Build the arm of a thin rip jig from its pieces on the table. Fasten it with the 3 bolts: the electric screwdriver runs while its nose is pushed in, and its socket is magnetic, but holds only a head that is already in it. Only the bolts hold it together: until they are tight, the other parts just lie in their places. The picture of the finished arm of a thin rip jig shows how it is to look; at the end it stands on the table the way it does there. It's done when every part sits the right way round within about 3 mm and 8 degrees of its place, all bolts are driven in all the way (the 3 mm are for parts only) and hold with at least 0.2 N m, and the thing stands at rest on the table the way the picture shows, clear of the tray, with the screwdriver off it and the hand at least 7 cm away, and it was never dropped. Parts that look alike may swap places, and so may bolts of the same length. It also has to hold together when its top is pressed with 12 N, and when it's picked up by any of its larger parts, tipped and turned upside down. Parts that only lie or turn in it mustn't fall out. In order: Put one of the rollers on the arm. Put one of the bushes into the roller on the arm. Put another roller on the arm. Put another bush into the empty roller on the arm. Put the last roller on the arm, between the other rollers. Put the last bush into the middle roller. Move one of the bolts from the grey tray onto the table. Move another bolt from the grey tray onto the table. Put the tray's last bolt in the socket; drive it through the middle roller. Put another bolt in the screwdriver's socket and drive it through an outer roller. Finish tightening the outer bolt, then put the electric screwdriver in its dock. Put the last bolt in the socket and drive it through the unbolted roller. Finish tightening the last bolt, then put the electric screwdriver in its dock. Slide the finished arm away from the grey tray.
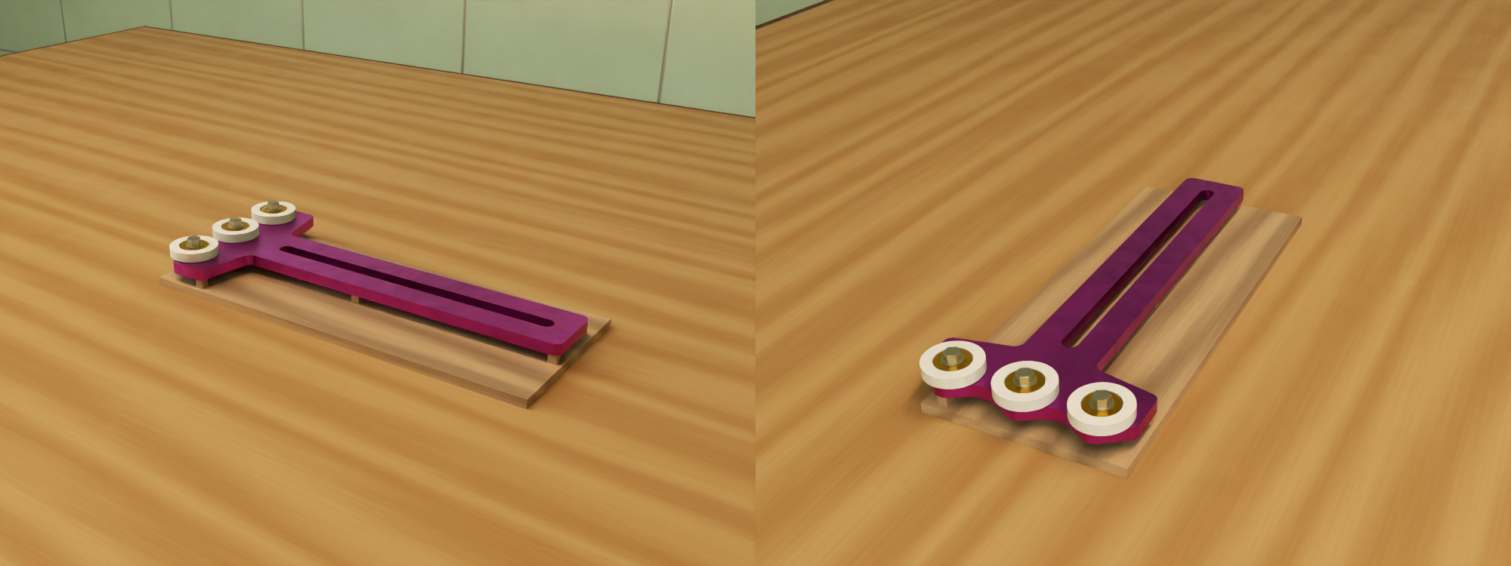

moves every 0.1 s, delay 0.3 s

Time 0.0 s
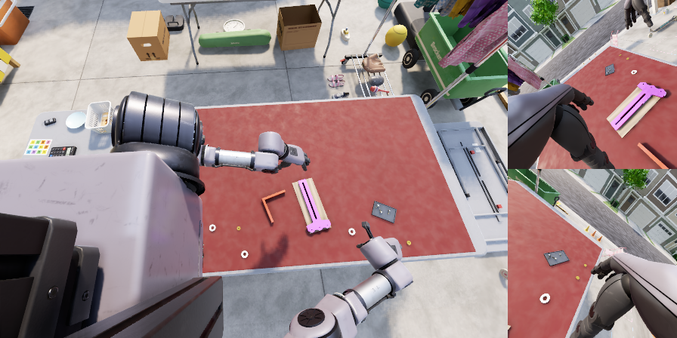C569 R616711254500600501600500507096t515488623i526605624m505606625r484606622l460602603e533624208 L542706331500600500400500493096t515512623i526395624m505394625r484394622l460398603e438642319 E586569

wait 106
R502500498500500499500
R506499495500501496500
R511498490499502493500
R516497485499502490500
R522495481499502486500
R525492477498501483500
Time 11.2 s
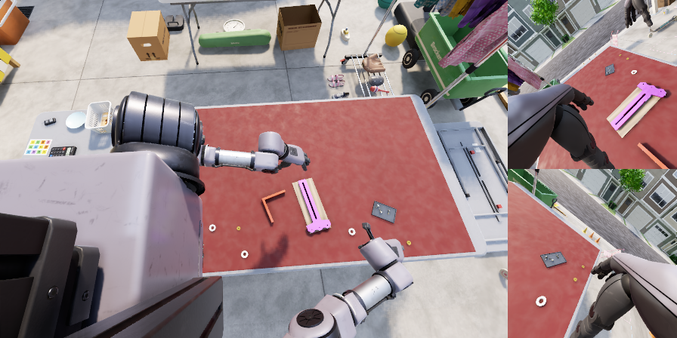C569 R618710253504600500600496506096t515488623i526605624m505606625r484606622l460602603e532625208 L542706331500600500400500493096t515512623i526395624m505394625r484394622l460398603e438642319 E586569

R526488476499500481500
R525486475500499480500
R524484474499496479500
R521481476499492479500
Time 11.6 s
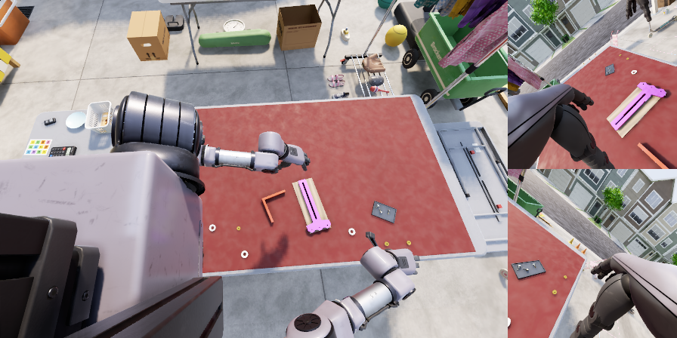C569 R629707244526596498596474504096t515488623i526605624m505606625r484606622l460602603e531627205 L542706331500600500400500493096t515512623i526395624m505394625r484394622l460398603e438642319 E586569

R516481478499489480500
R510483479499487483500
R504485481499484486500e488513486
R498488480499482491500
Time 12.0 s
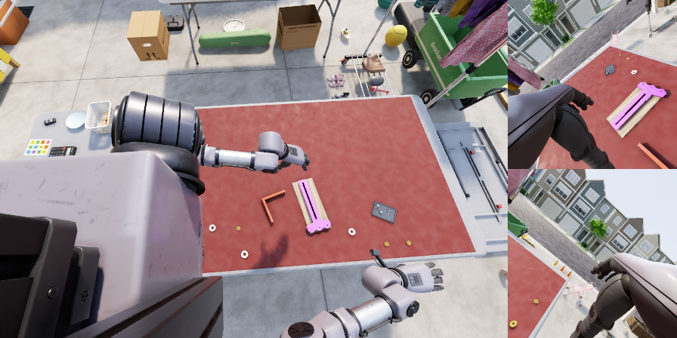C569 R640699233554584501583446512096t515488623i526605624m505606625r484606622l460602603e528632200 L542706331500600500400500493096t515512623i526395624m505394625r484394622l460398603e438642319 E586569

R494489478500481497500
R491493473501482503500
R487499469500484509500
R482504464497487515500
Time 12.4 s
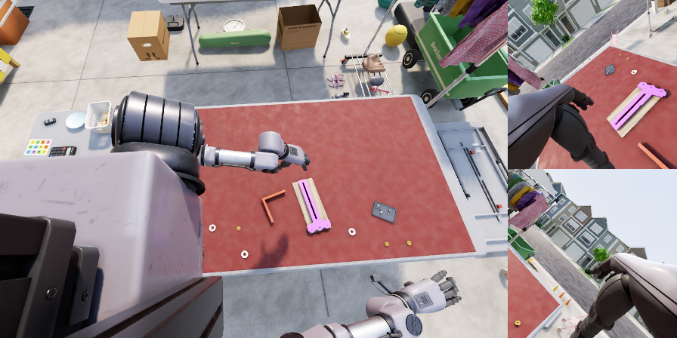C569 R642693227566573517566433533096t515488623i526605624m505606625r484606622l460602603e523637194 L540706331500600500400500491096t515512623i526395624m505394625r484394622l460398603e437642318 E586569

R479508459494491519500
R478508455493496521500
R478507452492501522500
R479506452491505521500
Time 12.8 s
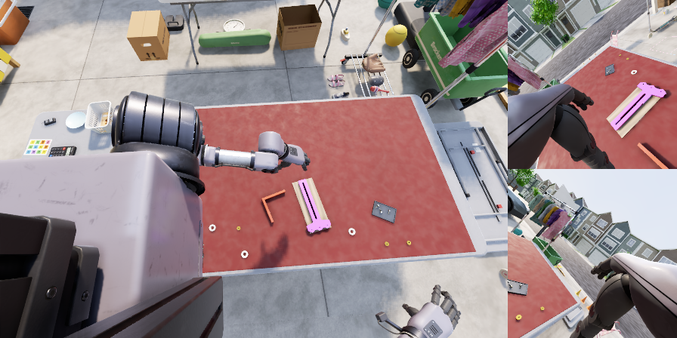C569 R634693213548583528567445550096t515488623i526605624m505606625r484606622l460602603e520641185 L540706331500600500400500491096t515512623i526395624m505394625r484394622l460398603e437642318 E586569

R481504455490507518500
R483501458491509516500
R485498464492509513500
R488497471493508510500
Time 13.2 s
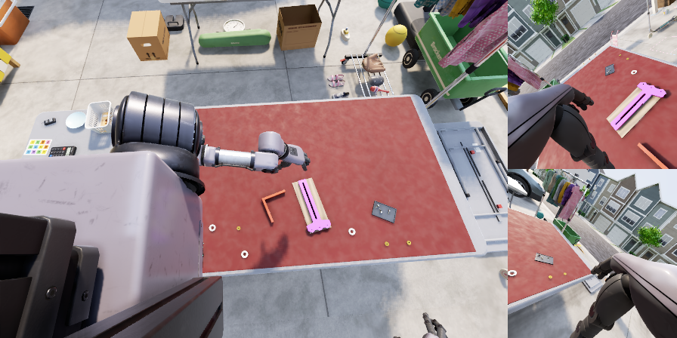C569 R624697191519597516581475553096t515488623i526605624m505606625r484606622l460602603e517643176 L540706331500600500400500491096t515512623i526395624m505394625r484394622l460398603e437642318 E586569

R491498479495507507500
R495499487497504504500
R498499495498502502500
hold
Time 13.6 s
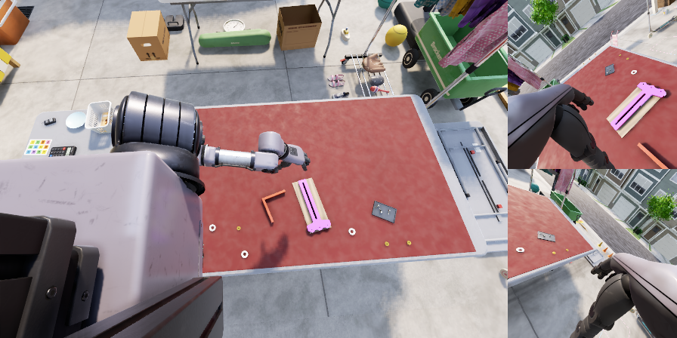C569 R617697175502600503590497543096t515488623i526605624m505606625r484606622l460602603e515644171 L540706331500600500400500491096t515512623i526395624m505394625r484394622l460398603e437642318 E586569

hold
hold
hold
hold
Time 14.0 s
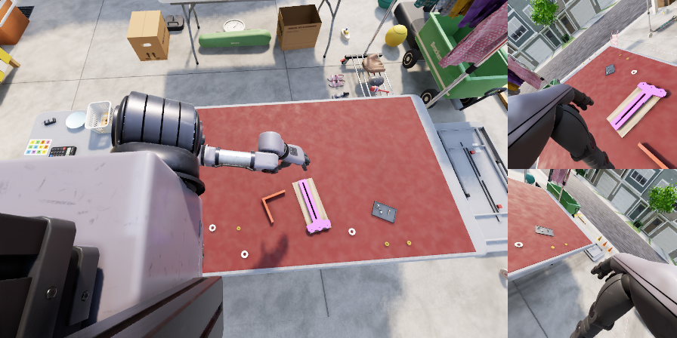C569 R616696173500600500591500541096t515488623i526605624m505606625r484606622l460602603e515644171 L540706331500600500400500491096t515512623i526395624m505394625r484394622l460398603e437643318 E586569

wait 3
Lm500512501r501507501l500501500
Lm500543488r503533498l504517506
Lm500558464r505561474l510548499
Li500501500m500543455r504554453l512561473
Lm500519466r502528451l508542454
Lr500506471l502515460
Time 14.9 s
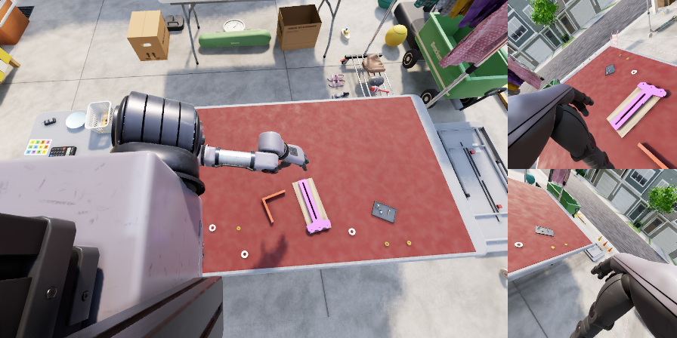C569 R616696173500600500591500541096t515488623i526605624m505606625r484606622l460602603e515644171 L540706331500600500400500491087t515512623i526395624m505425620r486417622l463409608e437643318 E586569

Li500499500m500502493r500501489
Lm500500496r500500496l500500494
Lm500500497r500500498
Ll500500499
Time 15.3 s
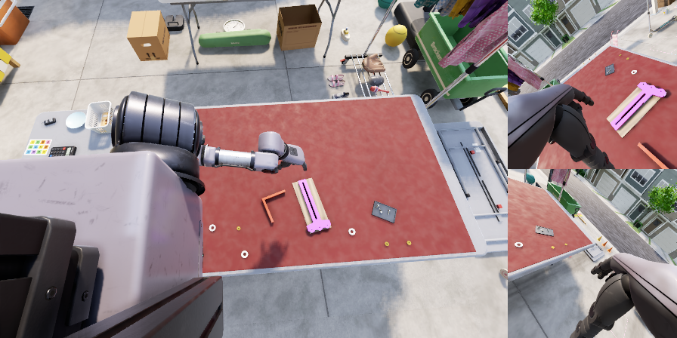C569 R616696173500600500591500541096t515488623i526605624m505606625r484606622l460602603e515644171 L540706331500600500400500491071t515512623i526396624m505456578r489460569l473463563e437643318 E586569

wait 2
Rm500490500r500497501
Rm500466493r502477499l503488505
Rm500445471r505443480l509457503
Ri500499500m500452457r504441455l512439479
Rm500474462r502463450l509453455
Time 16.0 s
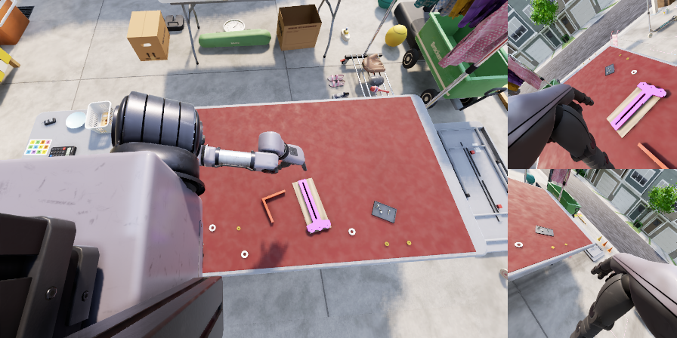C569 R616696173500600500591500541096t515488623i526605624m505604625r484606622l460602603e515644171 L540706331500600500400500491071t515512623i526395625m505457574r489460566l473463560e437643318 E586569

Rl503480457
Rm500498493
Rm500500495r500500495l500500493
Rr500501496l500500497
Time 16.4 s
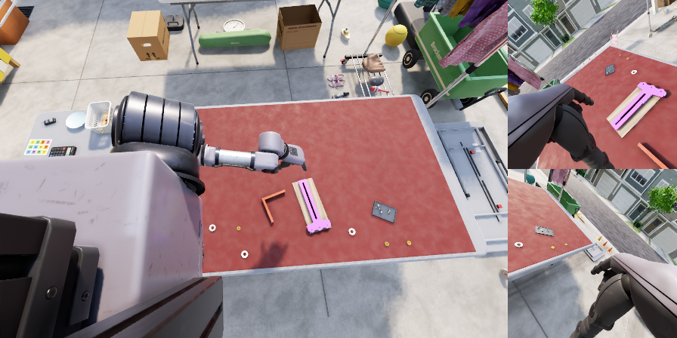C569 R616696173500600500591500541072t515488623i526604625m505545584r489541581l473539584e515644171 L540706331500600500400500491071t515512623i526395625m505457574r489460566l473463560e437643318 E586569

hold
Rr500500499
E498500
E486498
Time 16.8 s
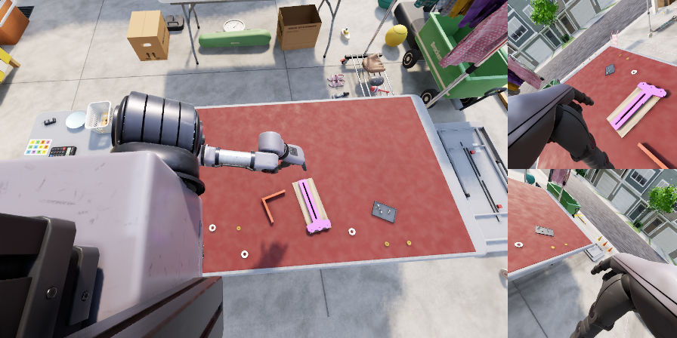C569 R616696173500600500591500541071t515488623i526604624m505544575r489540567l473537561e515644171 L540706331500600500400500491071t515512623i526395625m505457574r489460566l473463560e437643318 E586569

E462495
E432491
E401488
E376485
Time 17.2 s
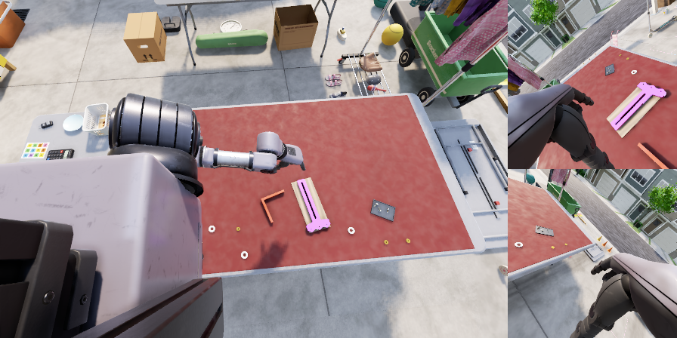C569 R617696175500600500591500542071t515488623i526604624m505544575r489540566l473537560e516644171 L539706332500600500401500490071t515512623i526395625m505457574r489460566l473463560e436643317 E584569

E356482
E345481
E342480
E349481
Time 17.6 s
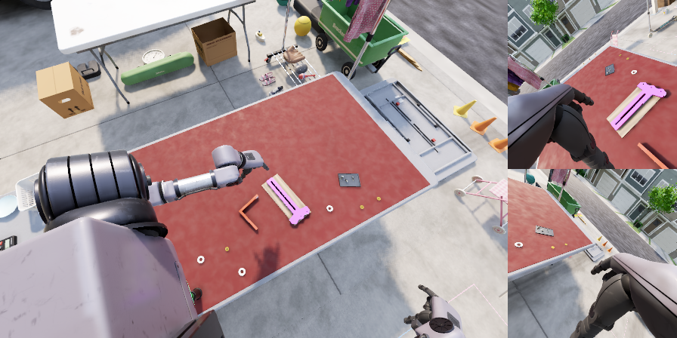C566 R629698217500600500570500572071t515488623i526604624m505544575r489540566l473537560e536645177 L500708336500600500411500455071t515512623i526395625m505457574r489460566l473463560e409644285 E559565

E365483
E389486
E420490
E452494
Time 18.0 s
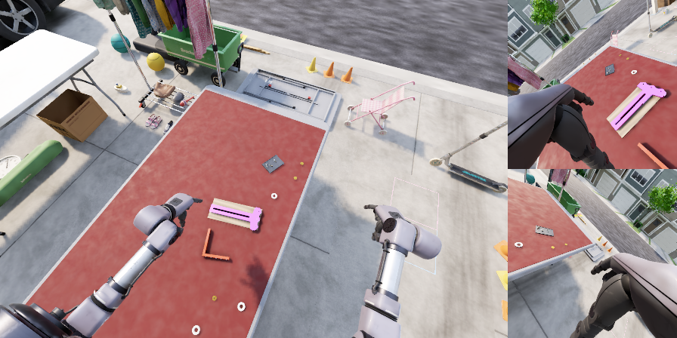C561 R613695303500600500510500600071t515488623i526604624m505544575r489540566l473537560e565643214 L438705316500600500458500409071t515512623i526395625m505457574r489460566l473463560e399641219 E521561

hold
hold
hold
hold
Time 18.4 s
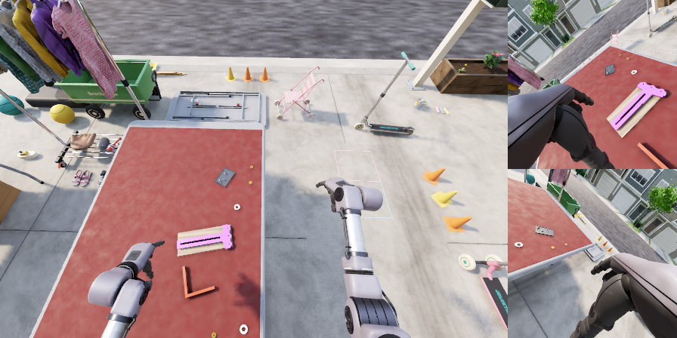C558 R574697339500600500471500596071t515488623i526604624m505544575r489540566l473537560e564645238 L407707283500600500496500400071t515512623i526395625m505457574r489460566l473463560e408643179 E501558

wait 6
Rt500503501i499493501 L500499501t500497501i500503501
Rt500506501i499490501 L500496503t500494501i499506501
Rt500509501i499488501 L500492506501501500500t500491501i499509501
Rt500510500i499489497 L501487509502503500500t500490500i499510500
Rt500510499i499489492 L501482512503504501500t500490499i499510499
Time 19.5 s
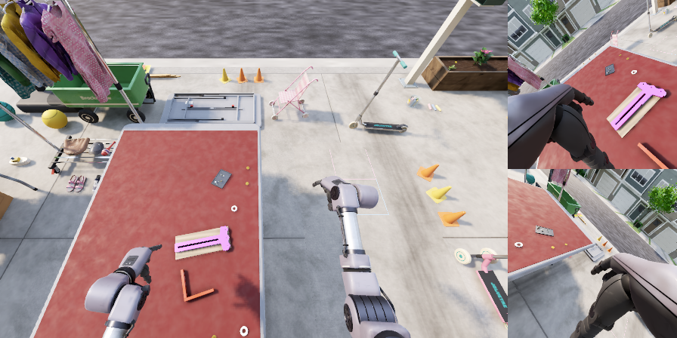C558 R570697341500600500468500595070t515488623i526602625m505544575r489540566l473537560e563645240 L406707280500600500499500400070t515512623i526395625m505457574r489460566l473463560e409644176 E500558

Rt500510495i499490488 L501477515503504501500t500490495i499510494
Rt500510490i499491487 L501471519503505500500t500490490i499510490
R500500501t500510486i500496493 L501465524504506500500t500490486i499509486
R500501501t500510489i500496497 L501463526505506501500t500490489i499508490
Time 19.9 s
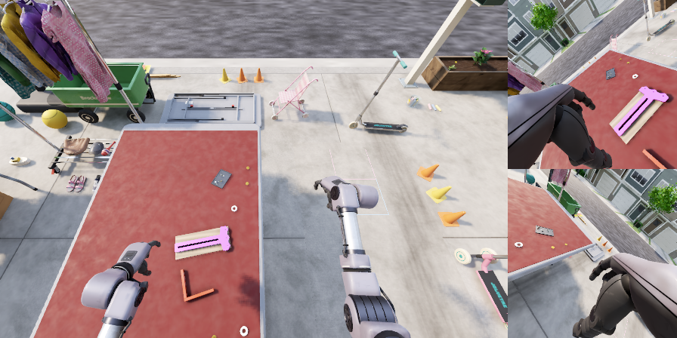C558 R570697341500600500468500595049t515501624i524585622m505544575r489540566l473537560e563645240 L406702284499600503496503400051t515499624i525409626m505457574r489460566l473463560e407643178 E500558

Rt500504501i500496498m500500499l500500499 L502460528505507501500t500495500i500504499m500500499r500500499l500500499
Rt500509502i499488496m500500497r500500497l500500498 L501460528505507501500t500489498i499510497m500500497r500500497l500500498
R500500500501499500500t501516497i499483493l500500497 L501460528505507501500t501483496i499516493m500500497l500500497
Rt501517494m500500497r500500497 L502460528505507500500t502482493i499517491m500500497r500500497
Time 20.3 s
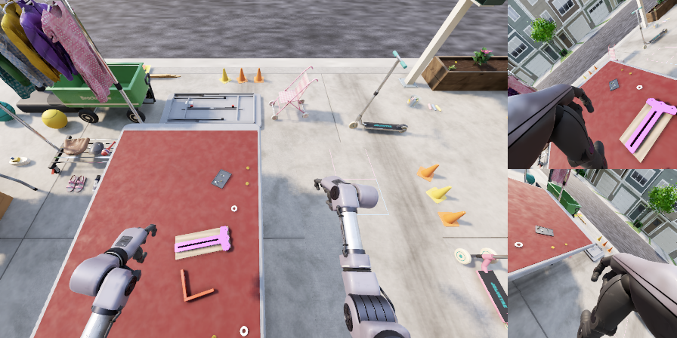C558 R570697341500600500468500595031t515514610i524577610m505544575r489540566l473537560e563645240 L407687294499600509487509401031t515486610i524422611m505457574r489460566l473463560e401642185 E500558

R500500500500500500500t500495496i501510503m500500502r500500502l500500502 L502460527505506500500t500507499i501492501m500500502r500500502l500500502
Ri501515506 L501463525505506501500m500500503
L501468523505506501500i501487504
L501473520504505500500
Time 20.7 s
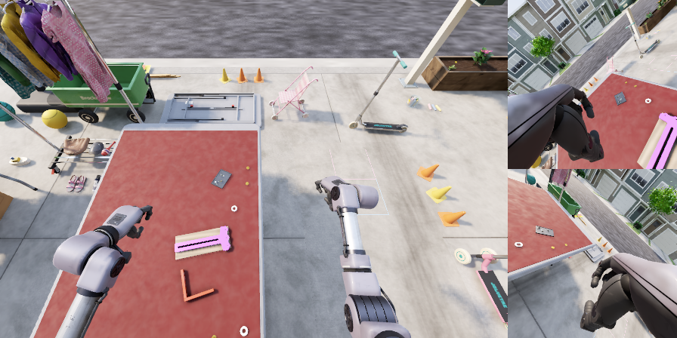C558 R571698341500600501467499594007t516530609i522560604m505544571r489540563l473537557e564645240 L408669307499599517477516404006t516469607i522438605m505457571r489460563l473463557e393639196 E500558

L501478515503504500500
L500483511502503501500
L500489507
L500494505501501500500
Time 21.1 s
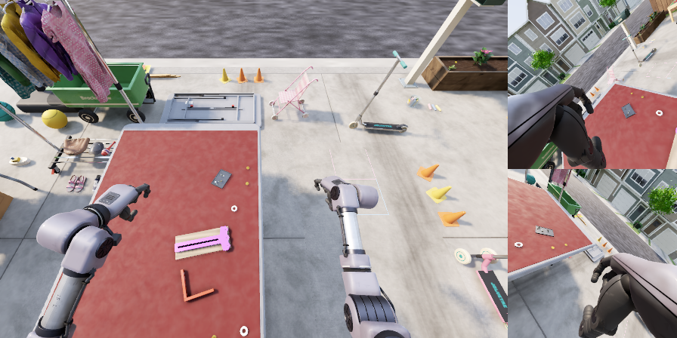C558 R570698341500600501467499594026t516519608i523575610m505544574r489540566l473537560e564645240 L408655317500597524468522408026t516482608i523425609m505457574r489460566l473463560e390637207 E500558

hold
L500499500
hold
hold
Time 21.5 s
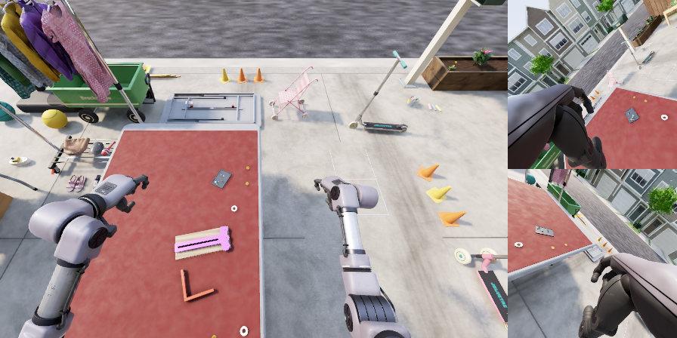C558 R570698341500600501467499594026t516518608i523575610m505544574r489540566l473537560e563645240 L408649321500597526465524409026t515482608i523425610m505457574r489460566l473463560e389636211 E500558

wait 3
B500501501
B501508509
B504520524
B506534541
B507545554
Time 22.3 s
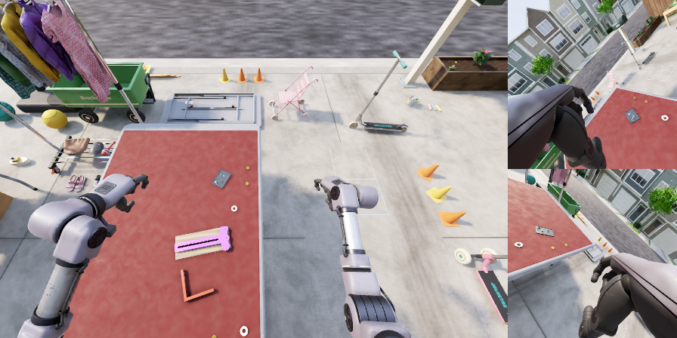C558 R570698341500600501467499594026t516518608i523575610m505544574r489540566l473537560e563645240 L408649321500597526465524410026t515482608i523425610m505457574r489460566l473463560e388636211 E500558

B507552563
B507555566
B507553563
B506547556
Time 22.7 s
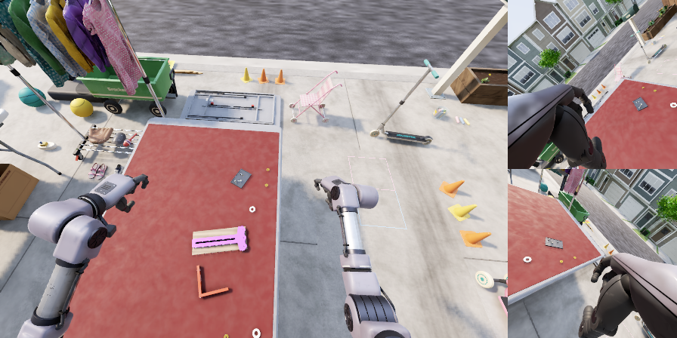C558 R565700342500600501466499594026t516518608i523575610m505544574r489540566l473537560e559647241 L403651319500597526467525409026t515482608i523425610m505457574r489460566l473463560e385638208 E500558

B505536544
B503523528
B502509512
L502501500
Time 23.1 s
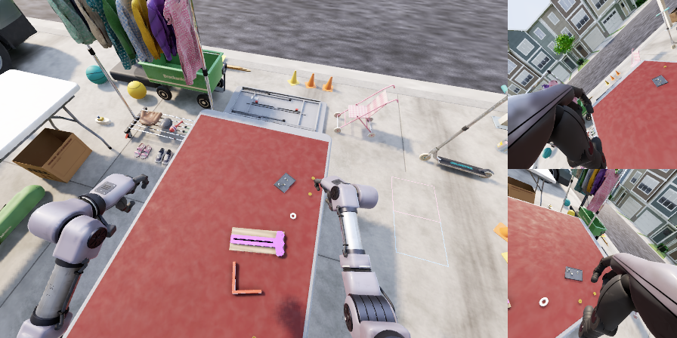C558 R566697342500600500465499594026t516518608i523575610m505544574r489540566l473537560e562644241 L405648318500597526467525409026t515482608i523425610m505457574r489460566l473463560e388635208 E500558

hold
hold
hold
hold
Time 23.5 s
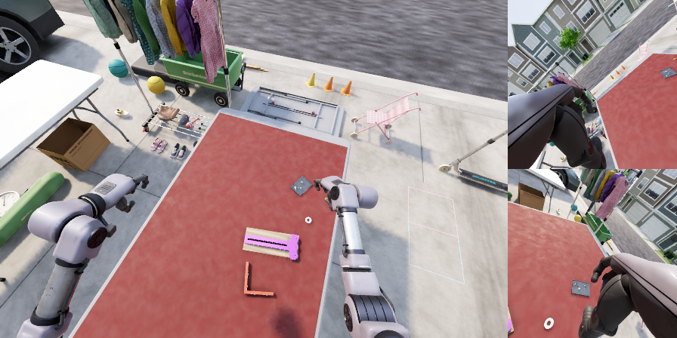C558 R571697344500600500466500594026t516518608i523575610m505544574r489540566l473537560e565645243 L409649322500597526466525409026t515482608i523425610m505457574r489460566l473463560e390636212 E500558

hold
hold
hold
hold
hold
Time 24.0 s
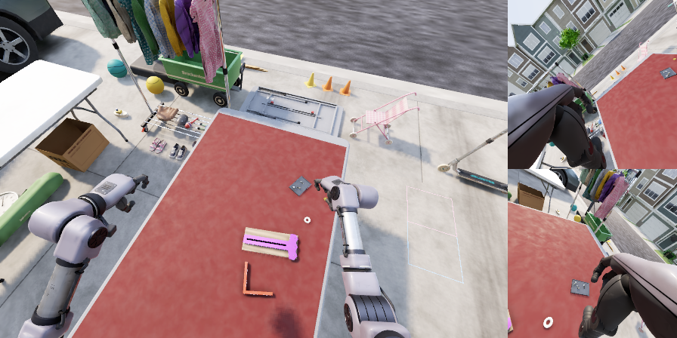C558 R571697342500600500466499594026t516518608i523575610m505544574r489540566l473537560e565644241 L409648320500597526466524409026t515482608i523425610m505457574r489460566l473463560e391635210 E500558

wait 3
R500502500 L500502500
R500506500e500506500 L500506500e500506500
R500511500e500512500 L500511500e499511500
R500515499e500517500 L500515500e499516500
R500518500e500520500 L500518500e499519500
R500523500e500524500 L500523500e500524500
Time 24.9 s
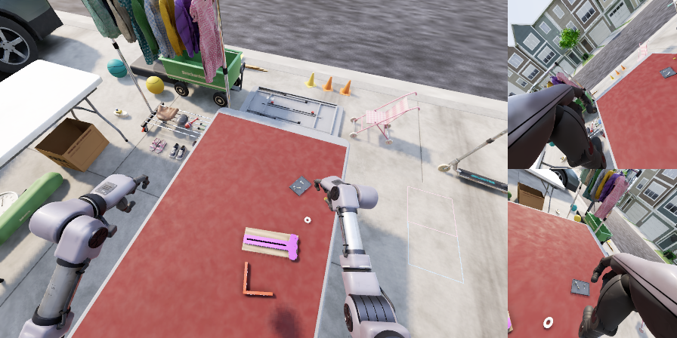C558 R572698344500600501466499594026t516518608i523575610m505544574r489540566l473537560e567645243 L411650322500597526466524409026t515482608i523425610m505457574r489460566l473463560e392636212 E500558

R500527500e500528500 L500527500e500528500
R500531500e500532500 L500530500e499532500
R500533500e500537500 L500532500e498535501
R500535500e501543500 L500535500e496540502
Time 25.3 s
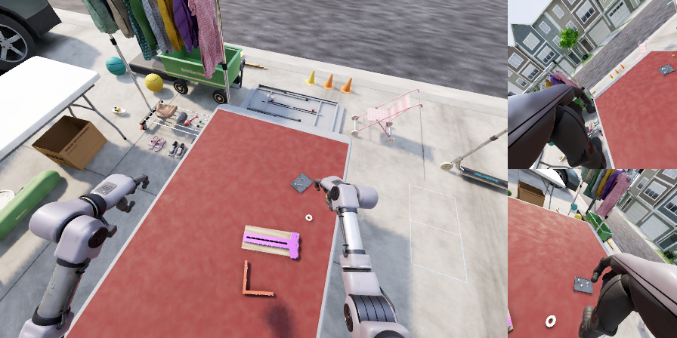C558 R572697345500600501467499594026t516518608i523575610m505544574r489540566l473537560e566642244 L411648323500597526466524409026t515482608i523425610m505457574r489460566l473463560e392633214 E500558

R500535501e501548500 L500535500e493543503
R500536501e502555500 L500536500e490547504
R500536501e502562500 L500537500e487552505
R500536501e503567499 L500536499e484555506
